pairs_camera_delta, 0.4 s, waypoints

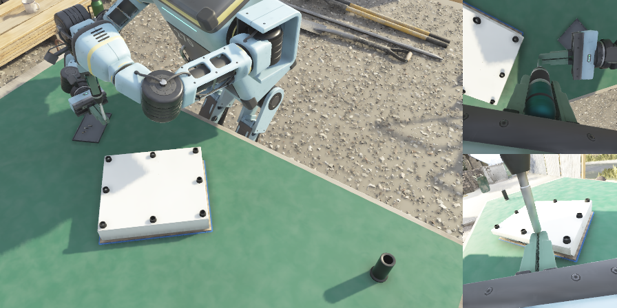R -405 -109 1299, 64 67 -37, -76 49 -42, 2. L -397 -197 1183, -1 65 76, -35 -72 60, 31. Base. Camera 1819, 0 -65 -76

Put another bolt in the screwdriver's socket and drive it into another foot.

R: position x=+0 y=+0 z=-1 rotation rx=-0.6 ry=-0.4 rz=+0.0 grip=-2 | L: position x=+0 y=+3 z=+4 rotation rx=-0.1 ry=-0.2 rz=+0.2 grip=-31 | base forward=+0 left=+0 turn_left=+0.0
